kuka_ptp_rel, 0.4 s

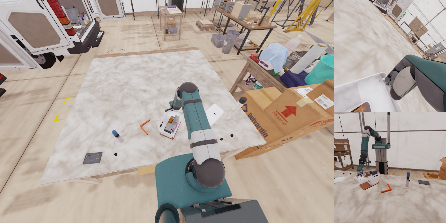R joints 1 71 86 -17 0, 690 2 186, 5 0 -100, 100 -2 5, 0, tips 21 44 80, 17 48 125, 6 44 74. Torso joints 900. Base. Camera 13 161 1083, 59 -10 -80, -17 -99 0

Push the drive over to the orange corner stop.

PTP_REL {A1 -0.49, A2 5.09, A3 -4.86, A4 -0.23, A5 0.37}
